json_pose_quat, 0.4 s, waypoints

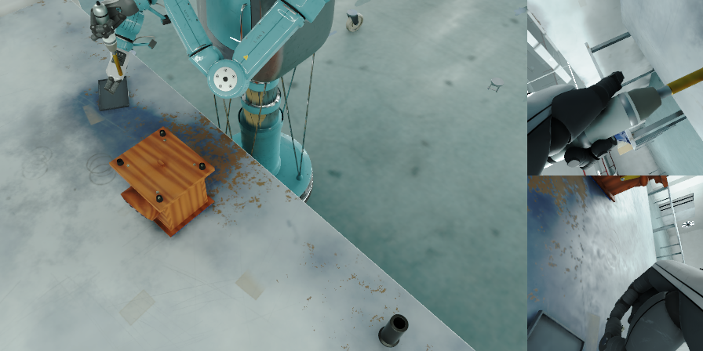R 443 -205 81, 35 -30 -89, 69 72 3, 0, tips 18 40 105, 19 53 107, 7 44 67. L 498 -30 378, 81 46 -37, -50 86 -3, 0, tips 66 -95 79, 21 -30 74, 5 -30 60. Base. Camera 798 879 1042, -40 -43 -80, -74 67 1
{"right": {"position": [0.443, -0.205, 0.081], "rotation": [0.226, 0.366, 0.900, -0.073], "gripper": 0.000, "thumb": [0.018, 0.040, 0.105], "index": [0.019, 0.053, 0.107], "middle": [0.007, 0.044, 0.067]}, "left": {"position": [0.498, -0.030, 0.378], "rotation": [0.547, -0.225, 0.795, 0.133], "gripper": 0.000, "thumb": [0.066, -0.095, 0.079], "index": [0.021, -0.030, 0.074], "middle": [0.005, -0.030, 0.060]}, "base": [0.000, 0.000, 0.000]}

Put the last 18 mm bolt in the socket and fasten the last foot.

{"right": {"position": [0.443, -0.177, 0.110], "rotation": [0.345, 0.279, 0.892, -0.091], "thumb": [0.018, 0.042, 0.105], "index": [0.019, 0.052, 0.106], "middle": [0.007, 0.044, 0.068]}, "left": {"position": [0.498, -0.030, 0.379], "rotation": [0.546, -0.225, 0.796, 0.132], "thumb": [0.065, -0.096, 0.079], "index": [0.021, -0.030, 0.066], "middle": [0.005, -0.035, 0.057]}}
